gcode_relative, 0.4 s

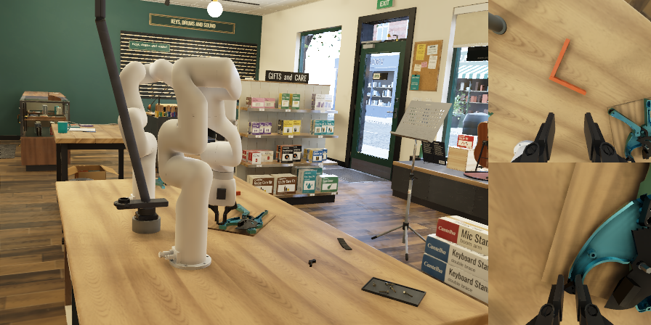R 263 -60 805, 0 0 -100, 90 -43 0, 16. L 432 330 961, 0 0 -100, 50 -87 0, 41. Camera -349 -1552 1293, 42 89 -17, 91 -41 6

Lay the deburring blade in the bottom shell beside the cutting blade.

T1 G91 G1 X0.3 Y0.0 Z-3.2 A0.0 B0.0 C0.0 S7.9
